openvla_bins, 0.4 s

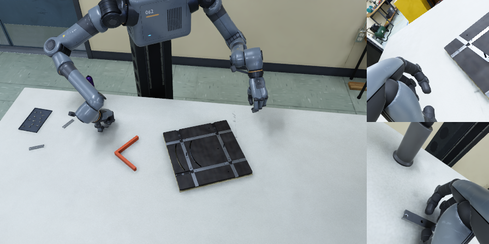R -372 20 1475, 0 68 73, 36 -68 64, 12, tips 17 27 107, 26 67 109, 6 44 75, -13 40 67. L 306 -64 1360, 1 69 72, -26 -70 67, 10, tips 17 -28 108, 26 -65 109, 6 -44 75, -13 -40 67. Base. Camera 1087, 0 -69 -73

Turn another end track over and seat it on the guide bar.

128 129 129 128 128 128 31 128 128 128 128 128 128 128 128 128 128 128 128 128 128 128 128 128 128 26 128 128 128 128 128 128 128 128 128 128 128 128 128 128 128
